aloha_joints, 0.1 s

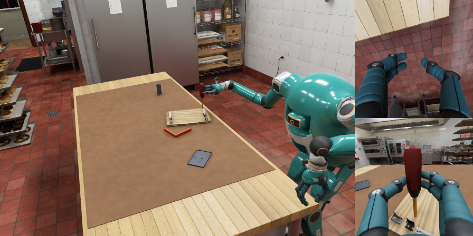R joints 2 39 66 88 117 -62 23, 377 -664 954, 99 15 1, 15 -99 1, 24, tips 0 -21 145, 12 20 146, -12 20 146. L joints 69 105 -47 118 -79 80 -161, 410 399 893, 0 0 -100, -96 27 0, 29, tips 0 24 145, 12 -22 146, -12 -23 146. Torso joints 403. Base. Camera 1092 1000 1669, -26 -85 -45, -94 33 -7
[1.211, 1.835, -0.827, 2.053, -1.378, 1.403, -2.806, 0.23, 0.000, 0.024, 0.145, 0.012, -0.022, 0.146, -0.012, -0.023, 0.146, 0.040, 0.675, 1.156, 1.539, 2.038, -1.077, 0.399, 0.19, 0.000, -0.021, 0.145, 0.012, 0.020, 0.146, -0.012, 0.020, 0.146, 0.403, 0.000, 0.000, 0.000]

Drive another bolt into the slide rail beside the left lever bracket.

[1.210, 1.834, -0.828, 2.051, -1.376, 1.403, -2.808, 0.23, 0.000, 0.024, 0.145, 0.012, -0.023, 0.146, -0.012, -0.023, 0.146, 0.055, 0.671, 1.188, 1.465, 2.093, -1.158, 0.322, 0.07, 0.000, 0.001, 0.135, 0.012, 0.003, 0.140, -0.012, 0.003, 0.140, 0.403, 0.000, 0.000, 0.000]
